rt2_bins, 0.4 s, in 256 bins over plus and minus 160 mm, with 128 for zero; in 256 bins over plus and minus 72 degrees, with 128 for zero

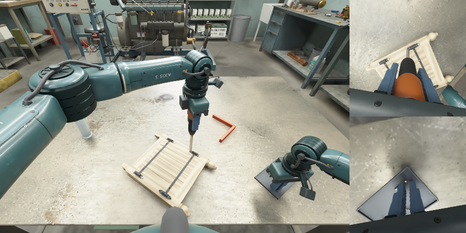R 380 -360 19, 0 0 -100, -8 100 0, 9. L 520 -63 196, 1 -2 -100, -97 -26 0, 37. Base. Head 0 41. Camera 114 0 578, 75 0 -66, 0 -100 0

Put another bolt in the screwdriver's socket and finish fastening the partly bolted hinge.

0 127 128 125 128 128 128 238 128 129 127 128 128 128 192 128 128 128 128 128
